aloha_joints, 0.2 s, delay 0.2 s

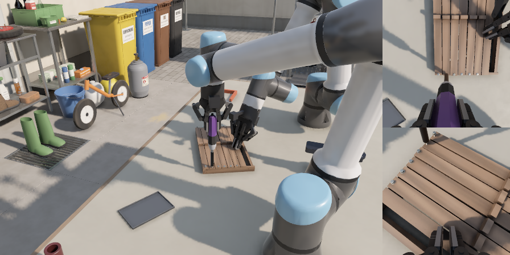R joints 35 12 142 178 80 -23, 323 -18 813, 22 38 -90, 87 -50 0, 9. L joints 23 -8 120 111 90 140, 375 138 959, -1 0 -100, -89 -45 1, 29. Camera 72 1046 1454, 34 -82 -47, -93 -38 -2
[0.406, -0.147, 2.094, 1.939, 1.568, 2.440, 0.33, 0.614, 0.202, 2.485, 3.111, 1.389, -0.395, 0.10]

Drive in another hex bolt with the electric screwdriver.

[0.409, -0.144, 2.096, 1.952, 1.572, 2.443, 0.21, 0.616, 0.230, 2.486, 3.132, 1.390, -0.393, 0.11]
